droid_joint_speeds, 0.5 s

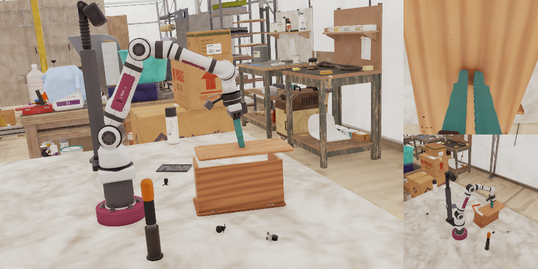R joints 17 19 96 -17 67 -27, 411 -120 232, 14 -3 -99, 14 99 -1, 7. Camera -60 -1504 608, 23 95 -22, 96 -25 -8

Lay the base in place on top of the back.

[-0.26, -0.05, 0.23, 0.01, -0.21, 0.34, 1.00]
